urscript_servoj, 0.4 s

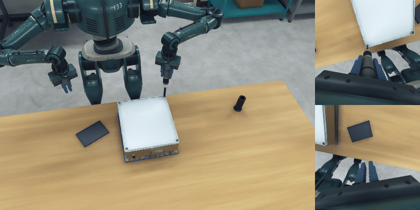R joints 56 58 -58 134 79 -103 45, 324 -216 1025, 0 0 -100, 42 -91 0, 9. L joints 74 71 -75 134 87 -93 32, 321 257 1036, 0 0 -100, -50 -86 0, 30. Torso joints 480. Base. Camera 1211 -20 1978, -60 16 -79, 21 98 4
servoj([0.9822, 1.0163, -1.0067, 2.3406, 1.3851, -1.8044, 0.7837]) # right
rq_move(233) # right
servoj([1.2934, 1.2382, -1.3101, 2.3452, 1.5107, -1.6294, 0.5655]) # left
rq_move(186) # left
set_torso([0.480])
set_base([0.000, 0.000, 0.0000])

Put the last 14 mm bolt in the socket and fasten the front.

servoj([1.2804, 1.2377, -1.3172, 2.3420, 1.4945, -1.6179, 0.5629]) # left
rq_move(255) # left
